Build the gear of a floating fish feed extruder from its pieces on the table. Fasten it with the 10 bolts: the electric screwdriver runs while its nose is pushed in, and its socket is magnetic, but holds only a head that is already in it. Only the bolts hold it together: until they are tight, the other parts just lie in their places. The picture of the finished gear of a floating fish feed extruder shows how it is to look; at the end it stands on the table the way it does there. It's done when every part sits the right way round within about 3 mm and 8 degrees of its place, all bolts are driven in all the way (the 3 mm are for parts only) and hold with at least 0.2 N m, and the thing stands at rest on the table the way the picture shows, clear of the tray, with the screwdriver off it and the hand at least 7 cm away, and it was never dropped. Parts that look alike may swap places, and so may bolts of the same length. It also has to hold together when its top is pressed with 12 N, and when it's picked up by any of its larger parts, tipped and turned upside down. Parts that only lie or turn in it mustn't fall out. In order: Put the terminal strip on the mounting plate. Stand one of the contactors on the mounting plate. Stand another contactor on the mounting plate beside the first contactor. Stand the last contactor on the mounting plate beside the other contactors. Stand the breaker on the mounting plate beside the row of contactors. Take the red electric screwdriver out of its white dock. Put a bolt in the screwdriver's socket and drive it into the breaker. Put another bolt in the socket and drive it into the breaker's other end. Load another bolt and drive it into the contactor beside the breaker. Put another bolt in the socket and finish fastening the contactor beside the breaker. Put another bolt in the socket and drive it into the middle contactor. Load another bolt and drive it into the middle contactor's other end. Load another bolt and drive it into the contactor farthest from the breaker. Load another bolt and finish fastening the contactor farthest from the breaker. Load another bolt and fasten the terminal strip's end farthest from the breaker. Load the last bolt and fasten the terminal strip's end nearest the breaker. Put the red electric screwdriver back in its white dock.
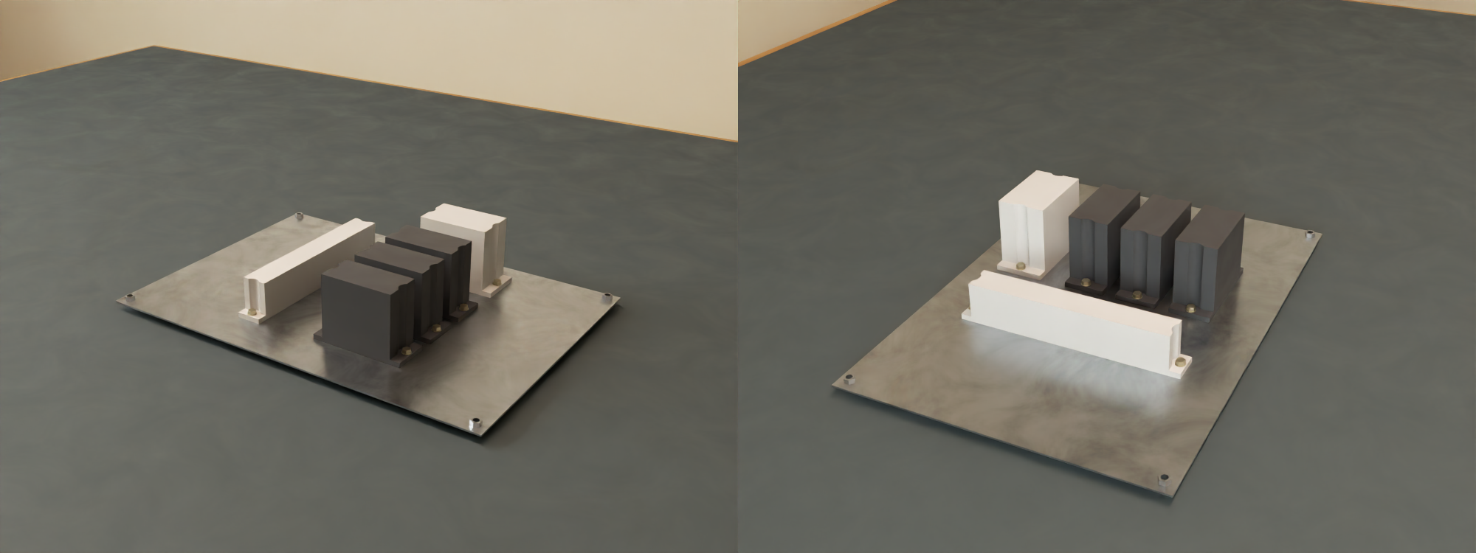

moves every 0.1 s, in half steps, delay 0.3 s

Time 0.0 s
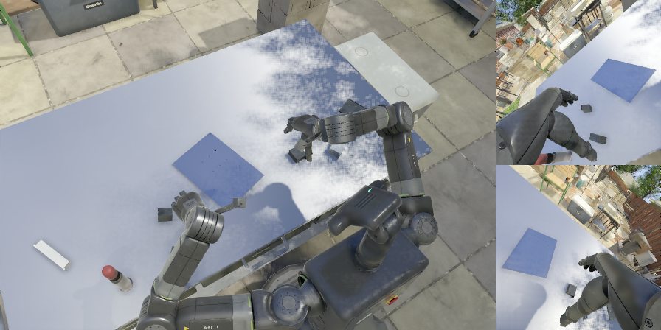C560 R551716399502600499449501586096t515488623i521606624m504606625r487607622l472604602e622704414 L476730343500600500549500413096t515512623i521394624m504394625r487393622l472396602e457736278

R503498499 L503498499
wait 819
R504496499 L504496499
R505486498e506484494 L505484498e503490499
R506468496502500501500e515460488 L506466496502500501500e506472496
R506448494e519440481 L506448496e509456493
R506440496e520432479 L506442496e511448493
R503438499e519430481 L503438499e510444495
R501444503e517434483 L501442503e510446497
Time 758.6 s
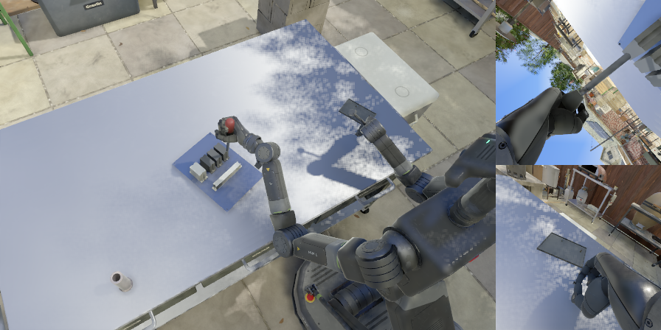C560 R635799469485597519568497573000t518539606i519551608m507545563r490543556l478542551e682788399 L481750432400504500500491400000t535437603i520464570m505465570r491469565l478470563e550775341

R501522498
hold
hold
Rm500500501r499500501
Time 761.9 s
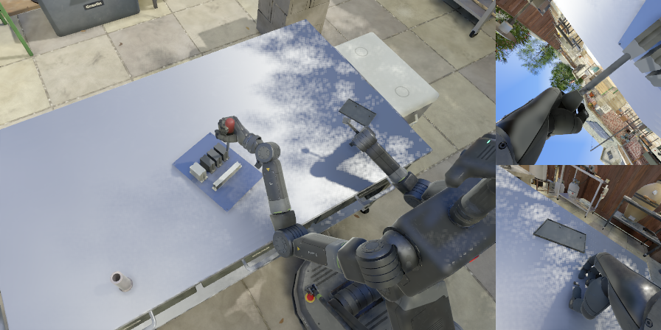C560 R634809466486597519573497568009t518530606i518564608m506544571r490542562l478540556e680790393 L481750432400504500500491400000t535437603i520464570m505465570r491469565l478470563e550775341

R500458500503480499500t500504500l501500502
R502470501503466499500t500507499
R501482503503452497500t500507498e555500513 Ll500489483
R501492503503444497500t500504499l500499501
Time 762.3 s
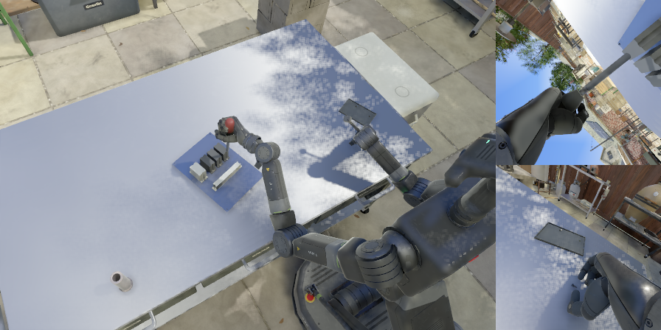C560 R634804465486597519571497570013t518525607i518562608m506543574r490540566l478540558e680790394 L480750432400504500500491400000t535437603i520464570m505465570r491469565l478470563e550775341

R501494503503440497500
R501496503503440497500
R501494503503440497500
R501496503503440497500e573480521
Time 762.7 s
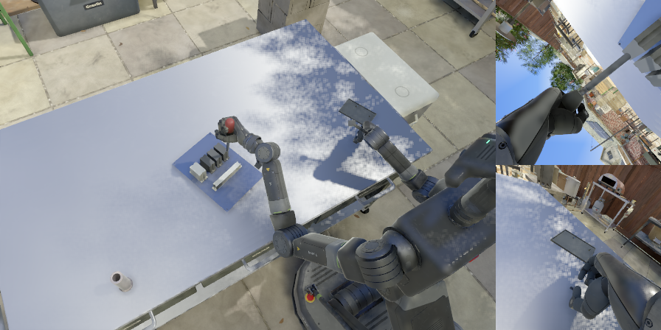C560 R634801466483597515544494590005t518532606i518562608m506543574r490540566l479539560e689790396 L481750432400504500500491400000t535437603i520464570m505465570r491469565l479470563e550775341

R499494504503442499500
R499494504503440499500
R499494504503440499500
R501496503503440499500
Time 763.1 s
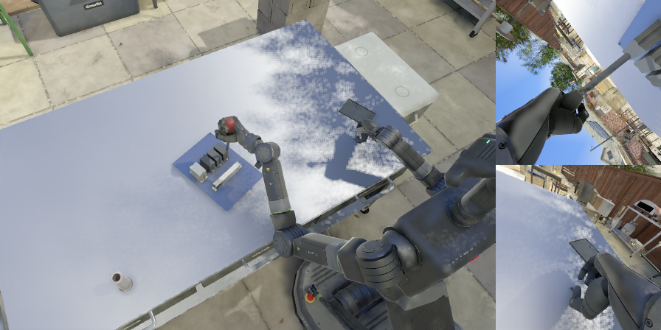C560 R634801467480598510504491600005t518532606i518562608m506543574r490540566l478539560e703788399 L481750432400504500500491400000t535437603i520464570m505465570r491469565l479470563e550775341

R499496504503440497500 Li500492487
R499496504503440497500
R499494504503440497500
R499496504503442499500 Ll499489483
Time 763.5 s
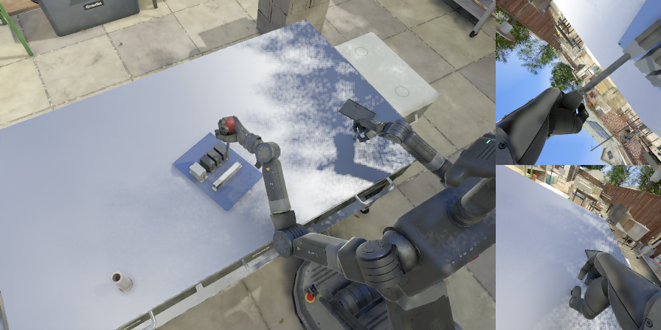C560 R633800467479598503464490593005t518532606i518562608m506543574r490540566l478539560e715782404 L481750432400504500500491400000t535437603i520464570m505465570r491469565l479470563e550775341

R497494503503442499500 Lr499489491
R497494503501440498500 Li501492487
R499494504503440497500
R499496504503440497500
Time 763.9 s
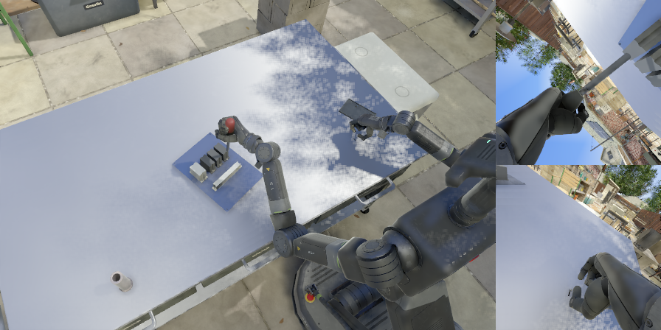C560 R633800468482598497430489570005t518532606i518562608m506543574r490540566l478539560e723773411 L481750432400504500500491400000t535437603i519464570m505465570r491469565l478470563e550775341

R497496503503440497500
R497494503503440497500
R496492501503440497500
R496492501503440497500
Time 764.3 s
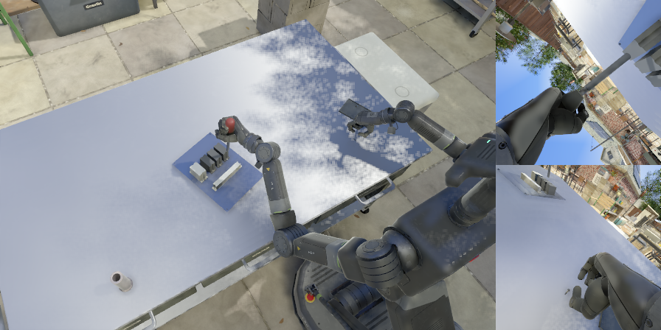C560 R632799469486599492407490536005t518532606i518562608m506543574r490540566l478539560e724766418 L481750432400504500500491400000t535437603i520464570m505465570r491469565l478470563e550775341

R496494501503440497500
R496494501503440497500
R496494501503438497500
R496494501503440497500
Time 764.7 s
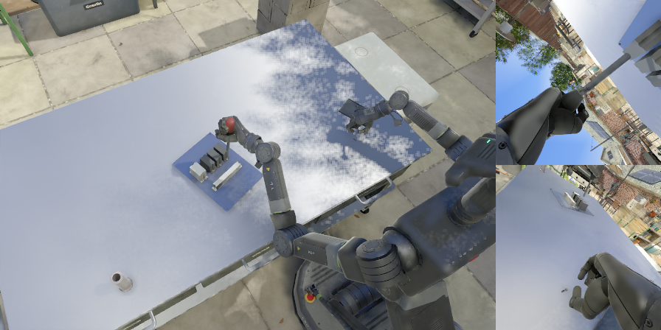C560 R631798470492599490400492496005t518532606i518562608m506543574r490540566l478539560e716763425 L481750432400504500500491400000t535437603i520464570m505465570r491469565l478470563e550775341

R497496501503442497500
R497496501503444497500
R498494499503450497500
R498494499503464497500 Lr498489490l500489483
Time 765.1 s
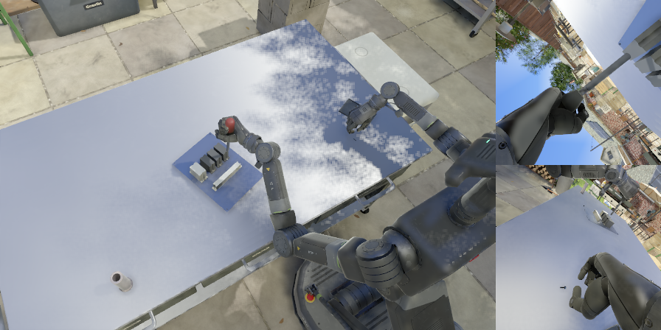C560 R631798471498599490410494457005t518532606i518562608m506543574r490540566l478539560e705759432 L481750432400504500500491400000t535437603i520464570m505465570r491469565l478470563e550775341

R501496498501482498500
R501498498501494498500
hold
hold
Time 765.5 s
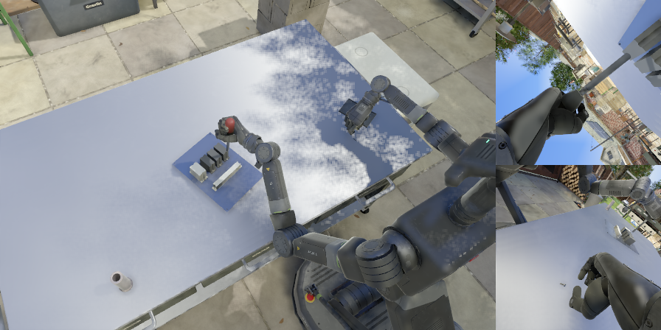C560 R630797471503600492427496432005t518532606i518562608m506543574r490540566l478539560e694754436 L481750432400504500500491400000t535437603i520464570m505465570r491469565l479470563e550775341

hold
hold
hold
hold
hold
Lr499489491
hold
hold
hold
hold
Ll499489483
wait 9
Lr499489490
hold
hold
hold
hold
hold
hold
hold
Ll500489483
hold
hold
hold
hold
hold
hold
hold
Li501492487
Lm500490487
Lr499489491
R501500496
R506514489500496500500
R513530481500494500500
R514540477500492500500
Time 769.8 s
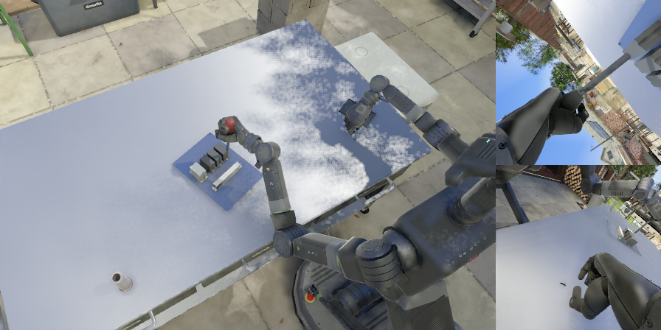C560 R630797471503600492428497431005t518532606i518562608m506543574r490540566l478539560e693753436 L481750432400504500500491400000t535437603i520464570m505465570r491469565l479470563e550775341

R512540479500494500500 Lm500490486
R507532486500496500500
R503526492
R501514496
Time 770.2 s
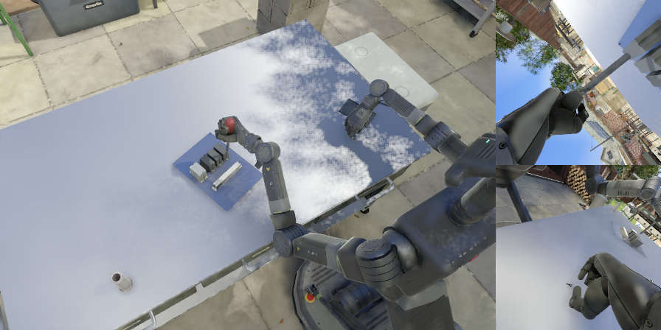C560 R632803469504600492430497429005t518532606i518562608m506543574r490540566l478539560e694756435 L481750432400504500500491400000t535437603i520464570m505465570r491469565l479470563e550775341

Ll499489483
hold
Lr498489490
R501498498
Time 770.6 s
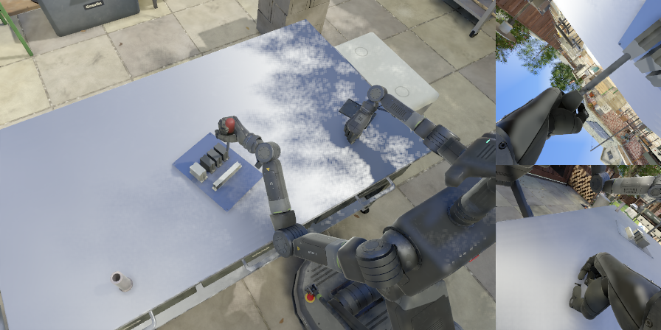C560 R632808467504600492431497427005t518532606i518562608m506543574r490540566l478539560e694758433 L481750432400504500500491400000t535437603i520464570m505465570r491469565l479470563e550775341

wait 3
R501498498
R501500498
hold
Rt500499501i500498500
R501500498t500503501i501495500
hold
Rt500504500i501495500 Lr499489491
Ri500495500
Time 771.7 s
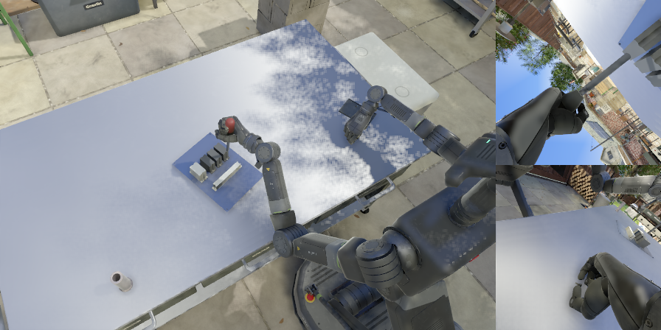C560 R632809467504600492431497427004t518533606i518561608m506543574r490540566l478539560e694758433 L481750432400504500500491400000t535437603i520464570m505465570r491469565l478470563e550775341

Ri500495500
Rt499502500i500495500
Rt499503501
hold
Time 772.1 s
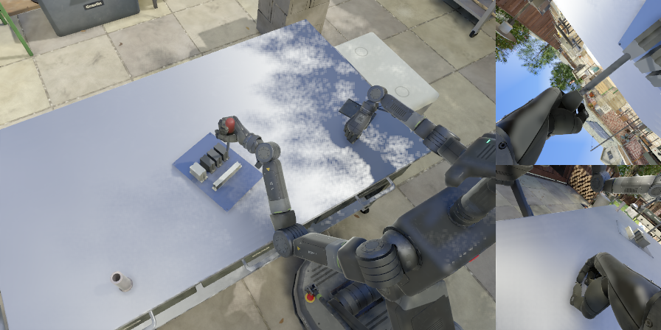C560 R633809467504600492431497427000t518536606i519555608m506543574r490540566l478539560e694758433 L481750432400504500500491400000t535437603i520464570m505465570r491469565l478470563e550775341

Rt500501500
R503502499t501501499i501497498l500500499 Lr499489490
Rt501502498i501496497m500500497r500500497l501500497
R503500499
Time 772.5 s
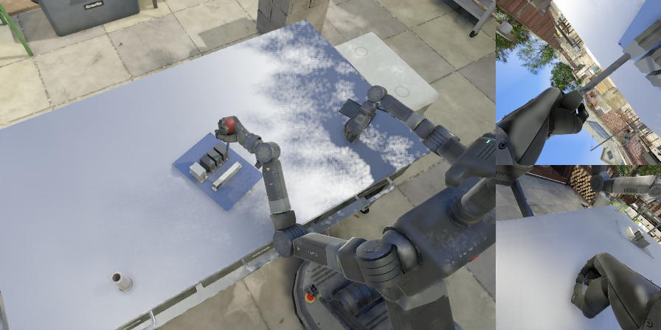C560 R632808467504600492431497427000t517538607i519552608m506543574r490540566l478539560e694758433 L481750432400504500500491400000t535437603i520464570m505465570r491469565l478470563e550775341

Rt500503498i500496498m500500497r500500497l501501497
Rt500503499m500500497r500500497l501500497
Rm500500497l500500498
Rm500500497r500500497l500501498
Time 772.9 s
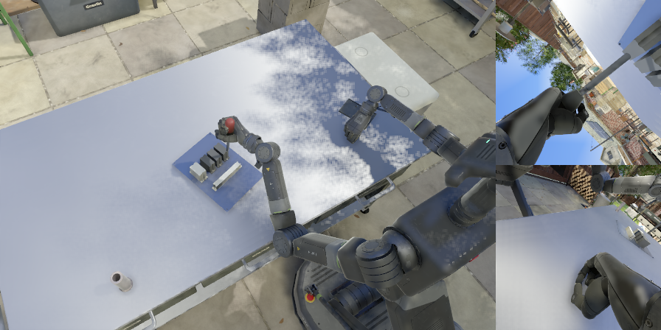C560 R632809467504600492431497427000t518538606i519551607m506543571r490540563l479539557e694758433 L481750432400504500500491400000t535437603i520464570m505465570r491469565l478470563e550775341

R501500498m500500497r500501498
Rl500501499 Ll500489482
Rm500501498r500501499l500501499
Rr500501499e482524485
R501498498 Ll500489483
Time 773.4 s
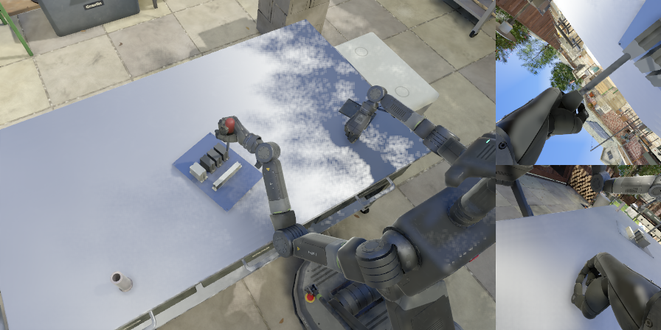C560 R632809467504600492431497427000t517538606i519551607m506544567r490541560l479540554e694758433 L481750432400504500500491400000t535437603i520464570m505465570r491469565l478470563e550775341

R501488496499500502500t501504498
R499472496501498503500i501496498m500500499r499501498l500500499 L501496498
R488454485504494508500m500500498 Lm500490485
R473444474505490515500l500501498
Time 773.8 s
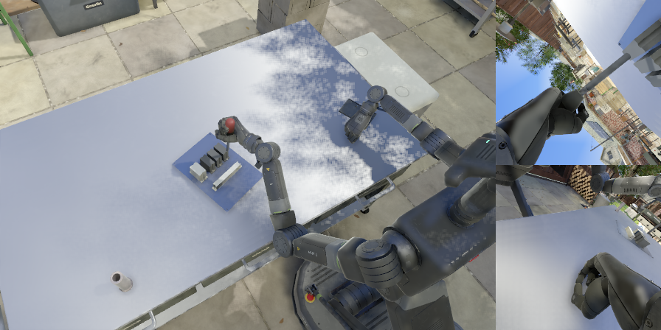C560 R632809467504600492431497427000t517538606i519551607m506545565r490542559l478541553e692761432 L481750432400504500500491400000t535437603i520464570m505465570r491469565l479471563e550775341

R454442456509482522500r500501499
R438448442511476529500r500501499
R426466432513472536500
R420482425513470541500m500500499 L503498499
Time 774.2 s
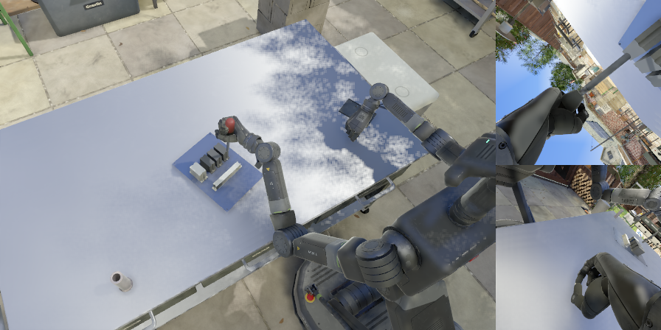C560 R629800464497600495435494424000t518538606i520551608m507545564r490542557l478542551e694761431 L481750432400504500500491400000t535437603i520464570m505465570r491469565l479471563e550775341

R420494425513470541500 L511498498501504496500l499489483
R420498425513470541500 L523500495502508494500m500490486
R422500426514470539500 L546506489503520491500r499489491
R422502426514470539500 L572512483505530487500
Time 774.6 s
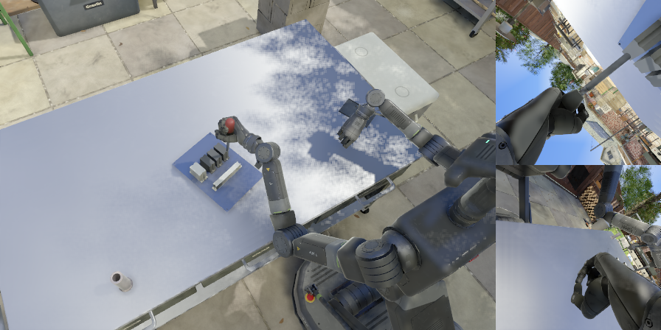C560 R613794451474596501454489412000t518538606i520551608m507545563r490543556l478542551e692766428 L481750432400504500499491400000t535437603i520464570m505465570r491469565l479471563e550775341

R420502425515470541500 L594514480508540482500
R422502426515470541500 L602516481509544480500i501492488
R419504427515470541500 L607518480509546480500
R421508430513470541500e460512475 L608522481509548480500
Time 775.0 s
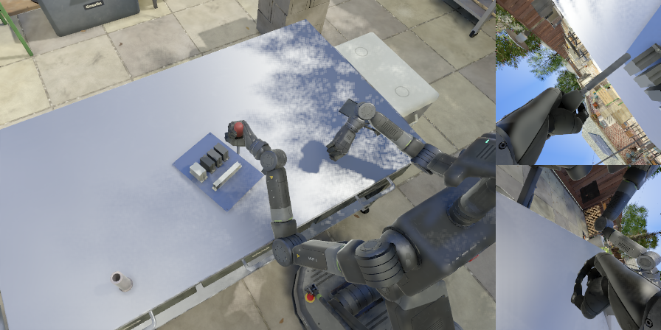C560 R596794437449586502476488404000t518538606i520551608m507545563r490543556l478542551e687773422 L491752430402510516484494401000t535437603i520464570m505465570r491469565l478471563e550778335

R424516433514472539500e464506483 L607522480510548478500r498489491
R431526438513474534500 L607522478508548477500
R451538453510482525500 L607522478507548479500
R473544474505490515500 L604522481507546479500
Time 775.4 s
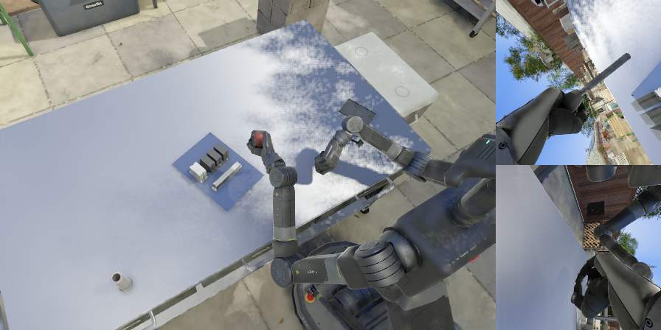C560 R579795423427568497499495400000t518538606i520551608m507545563r490543556l478542551e679777416 L512757428414520546454504411000t535437603i520464570m505465570r491469565l478471563e548782319

R491540490502496507500 L594526484507540481500
R499528496 L578532489505532485500
R503516499 L557540495503520491500
R502508501 L537540498
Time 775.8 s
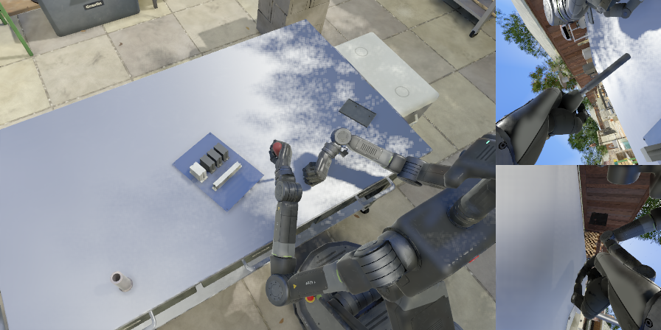C560 R570802414418557492510501401000t518538606i520551608m507545563r490543556l478542551e673779412 L533763425435528571430516430000t535437603i520464570m505465570r491469565l478471563e544779304

R502504501 L523534502l500488484
R502502501 L516522502r499489491
L508512501
R503500499
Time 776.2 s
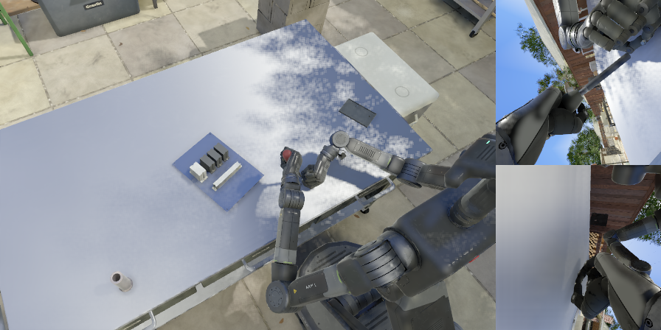C560 R569806414418557492510501401000t518538606i520551608m507545563r490543556l478542551e672780410 L543771424445529579424522439000t535437603i520464570m505465570r491469565l478471563e544778298

hold
L503496499l499489484
hold
hold
